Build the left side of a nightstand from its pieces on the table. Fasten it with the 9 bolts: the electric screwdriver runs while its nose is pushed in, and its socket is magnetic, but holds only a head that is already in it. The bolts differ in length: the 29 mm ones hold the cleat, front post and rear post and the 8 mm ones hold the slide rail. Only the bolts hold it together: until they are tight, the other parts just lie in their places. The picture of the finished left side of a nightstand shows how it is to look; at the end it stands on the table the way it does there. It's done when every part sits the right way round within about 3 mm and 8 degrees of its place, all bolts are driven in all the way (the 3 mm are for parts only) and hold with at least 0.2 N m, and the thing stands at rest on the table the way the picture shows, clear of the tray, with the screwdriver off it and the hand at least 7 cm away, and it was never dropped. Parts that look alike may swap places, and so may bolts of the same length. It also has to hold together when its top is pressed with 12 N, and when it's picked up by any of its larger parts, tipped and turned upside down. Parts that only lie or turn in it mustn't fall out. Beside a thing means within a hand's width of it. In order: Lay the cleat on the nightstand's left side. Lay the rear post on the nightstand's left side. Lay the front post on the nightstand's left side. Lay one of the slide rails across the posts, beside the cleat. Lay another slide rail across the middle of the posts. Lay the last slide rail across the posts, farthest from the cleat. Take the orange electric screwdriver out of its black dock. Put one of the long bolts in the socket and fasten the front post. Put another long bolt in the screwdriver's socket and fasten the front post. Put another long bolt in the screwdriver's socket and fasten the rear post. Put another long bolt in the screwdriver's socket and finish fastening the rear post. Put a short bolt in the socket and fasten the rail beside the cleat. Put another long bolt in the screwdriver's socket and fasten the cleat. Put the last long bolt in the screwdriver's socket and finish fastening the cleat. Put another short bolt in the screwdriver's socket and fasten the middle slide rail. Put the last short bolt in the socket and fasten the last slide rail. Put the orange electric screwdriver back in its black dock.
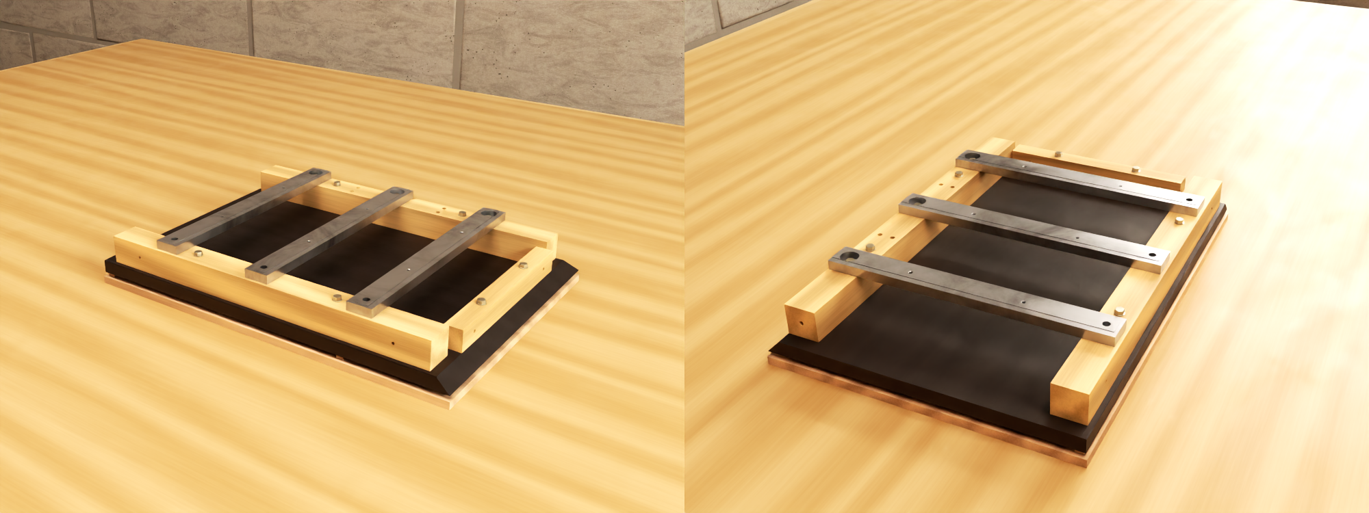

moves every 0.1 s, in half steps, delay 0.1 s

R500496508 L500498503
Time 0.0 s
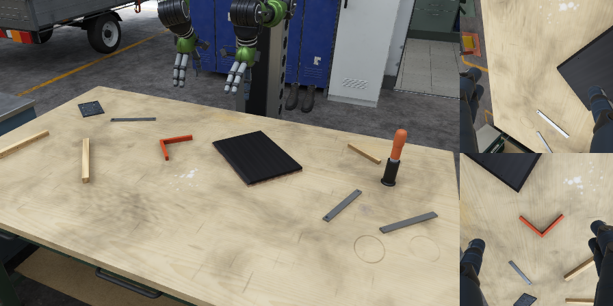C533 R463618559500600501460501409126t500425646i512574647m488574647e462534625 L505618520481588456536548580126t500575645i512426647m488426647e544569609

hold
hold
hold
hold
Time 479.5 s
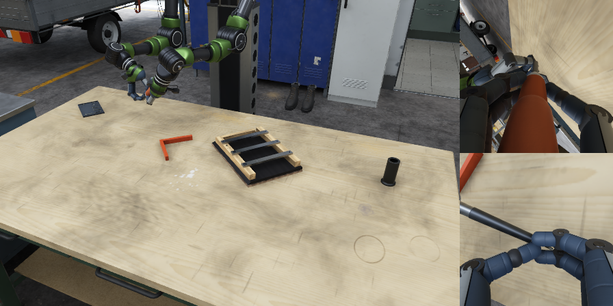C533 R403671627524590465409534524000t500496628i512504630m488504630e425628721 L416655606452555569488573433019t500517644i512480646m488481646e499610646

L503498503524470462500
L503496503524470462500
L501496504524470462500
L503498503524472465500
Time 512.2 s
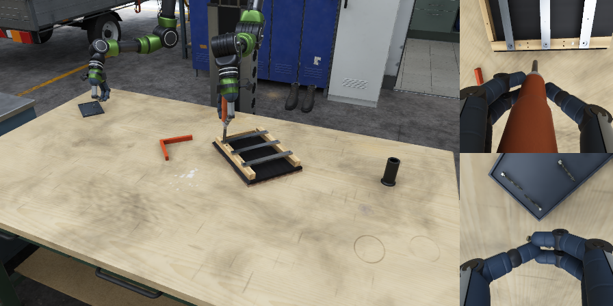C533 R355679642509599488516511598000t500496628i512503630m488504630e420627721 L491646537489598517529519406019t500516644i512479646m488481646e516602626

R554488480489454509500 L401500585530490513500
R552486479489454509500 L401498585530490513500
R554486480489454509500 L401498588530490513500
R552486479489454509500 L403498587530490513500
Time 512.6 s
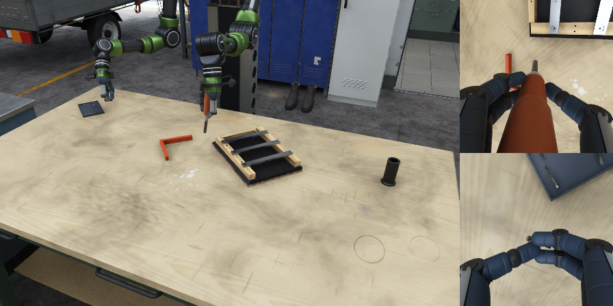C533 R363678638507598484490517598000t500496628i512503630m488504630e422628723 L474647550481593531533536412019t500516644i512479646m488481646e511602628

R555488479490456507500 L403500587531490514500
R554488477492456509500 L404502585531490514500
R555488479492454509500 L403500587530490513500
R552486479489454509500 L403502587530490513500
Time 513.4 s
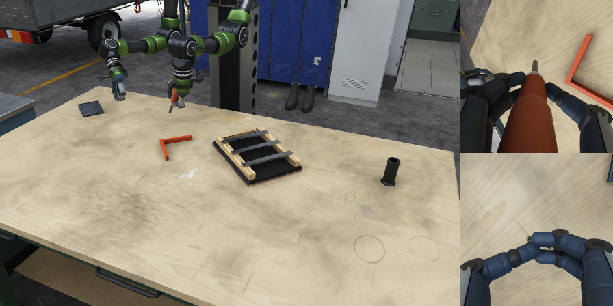C533 R380674631507597476443523578000t500496628i512503630m488504630e424628722 L442648578464575555535566433019t500516644i512479646m488481646e501602633

R555490484487456504500 L404502585530490513500
R557492488486456503500 L408504584528490514500
R557492491484456501500 L414504581526490511500
R558492493483456500500 L427508571521492510500
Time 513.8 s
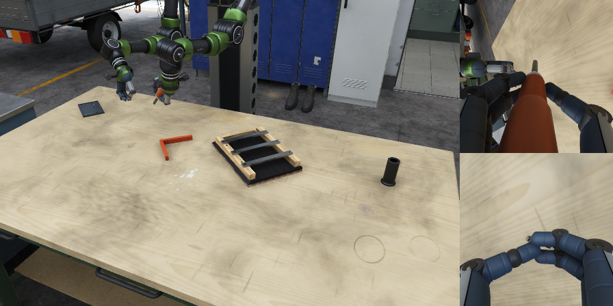C533 R389673628511595471425527560000t500496628i512503630m488504630e424628722 L427649591456563564533578447019t500516644i512479646m488481646e496602635

R559492494484456499500 L442512558516494507500
R558494496484456499500 L458514545
R555494496484458499500 L472516537
R549496498487464499500 L482514527
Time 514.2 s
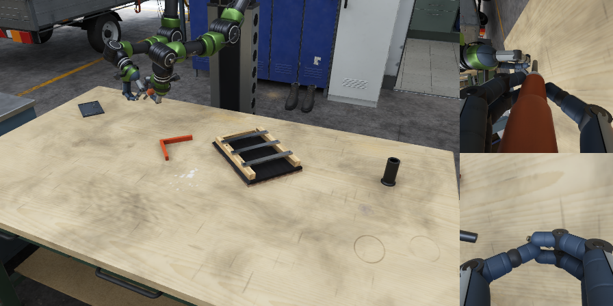C533 R398672627519592467413531538000t500496628i512503630m488504630e425628721 L418651600453557567532582453019t500516644i512479646m488481646e493602638

R538496498490472499500 L489510520
R527498501493480499500 L494506514
hold
R510498501
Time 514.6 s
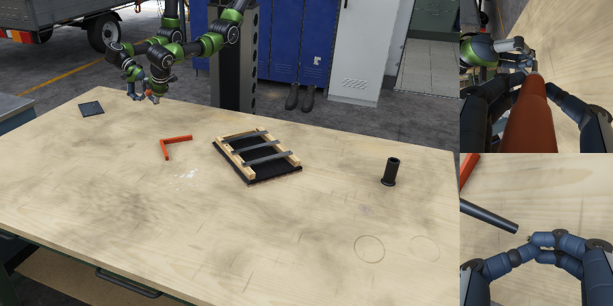C533 R403671627524591465409534525000t500496628i512503630m488504630e425628721 L416653602453557567532582453019t500516644i512479646m488481646e493603639

hold
hold
R501498501
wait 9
L504496507
L507496513
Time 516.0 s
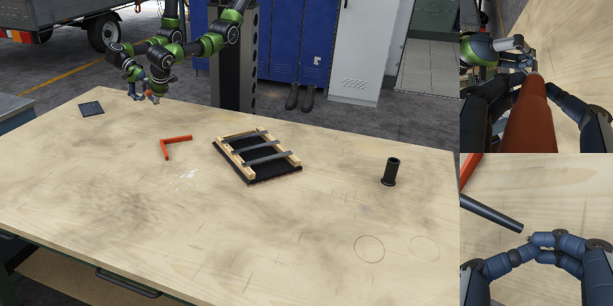C533 R403671627524590465409534524000t500496628i512503630m488504630e425628721 L416653602453557567532582453019t500516644i512479646m488481646e493603640

L506500514
L503502514
R501496501 L499502510
L497502508
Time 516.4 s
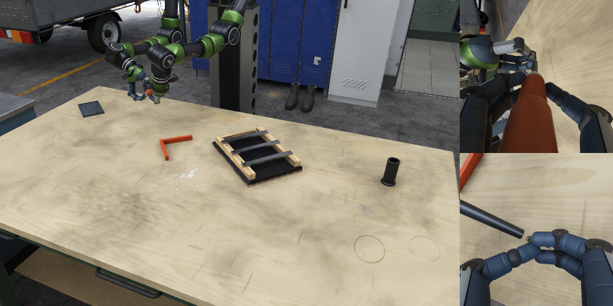C533 R403671627524590465409534524000t500496628i512503630m488504630e425628721 L417653604453557567532582453019t500516644i512479646m488481646e494605641

L499502507
L499502507m500517494
L499502507
L499502507499502504500
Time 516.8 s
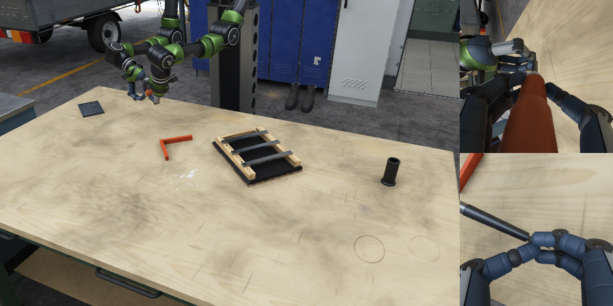C533 R403671627524590465409534524000t500496628i512503630m488504630e425628721 L416654605453557567532582453019t500516644i512479646m488481646e494605642

L500502506493510513500i500519493
Ri500498499 L500500506486518523500
L500500503480526531500
L500498503476530535500
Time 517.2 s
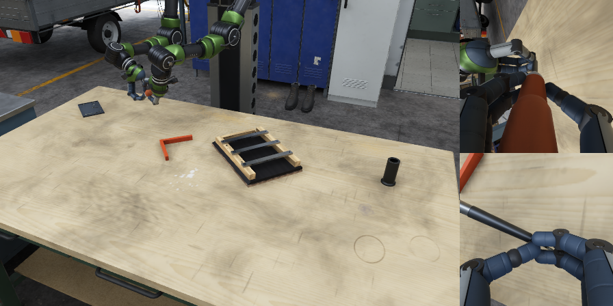C533 R403671627524590465409534524000t500496628i512504631m488504630e425628721 L416655605452556567523582448019t500516644i512479646m488481646e495607643

L500496503475530537500
L500496503475530537500
L500498503476530538500
L499498501476532538500
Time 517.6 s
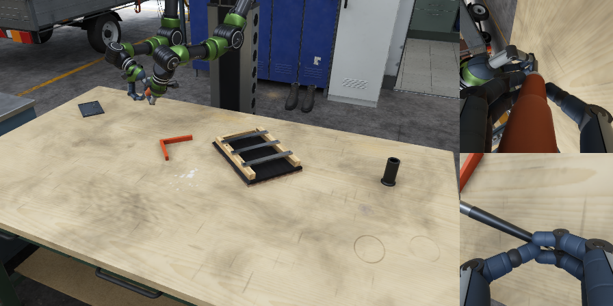C533 R403671627524590465409534524000t500496628i512504631m488504630e425628721 L415654605453556568498576435019t500516644i512479646m488481646e498610646

L500498500476532538500
L501498501476532538500
L503496503476530538500
L501496504476530538500
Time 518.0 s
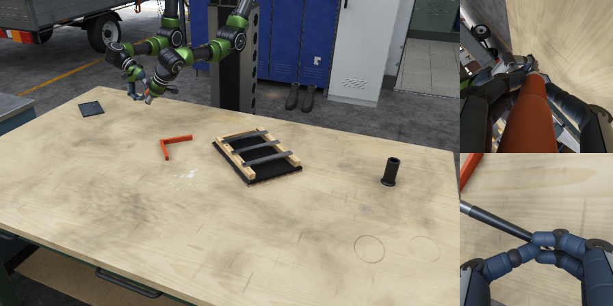C533 R403671627524590465409534524000t500496628i512504631m488504630e425628721 L415654605453555569471564429019t500517644i512479646m488481646e501612647

L501496504476530538500
L499496504476530535500
Rt500501500 L499496501483522526500
L500498503492510514500
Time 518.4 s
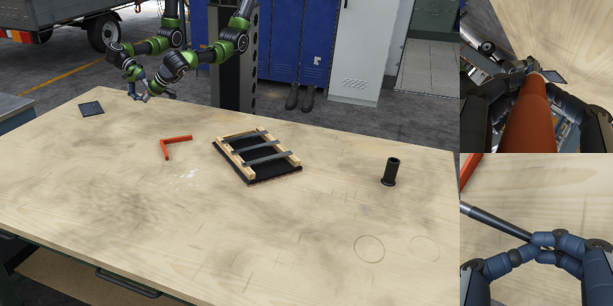C533 R403671627524590465409534524000t500496628i512503630m488504630e425628721 L415654605453555569448546428019t500516644i512479646m488481646e503613648

L501500501504496496500
L503500503514482480500
Rt500502499 L503500503521474470500
L503498503524470465500
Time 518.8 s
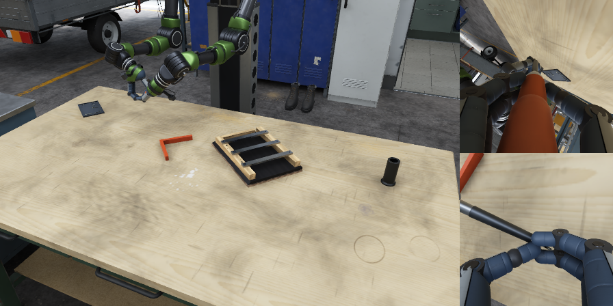C533 R403671627524590465409534524000t500496628i512504631m488504630e425628721 L415654605453555569451549428019t500516644i512479646m488481646e503613648

Rm500497499 L501498501524470462500
L501498501524470462500
L503498503524468462500
L504498504524468462500
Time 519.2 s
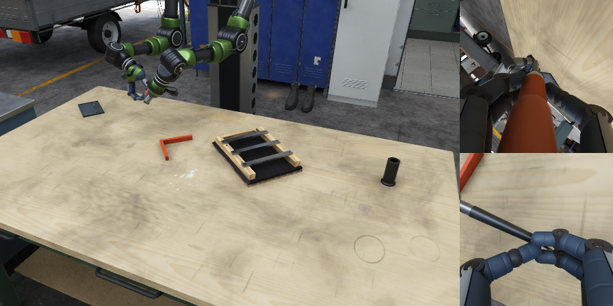C533 R403671627524590465409534524000t500496628i512504631m488504630e425628721 L415654605453555569474566429019t500516644i512479646m488482646e500611647

L504498504524468462500
Rt500500501i500499499m500499499 L501498504524470462500
Rm500498499 L501498504524470462500
Rt500501500 L504498504524468462500
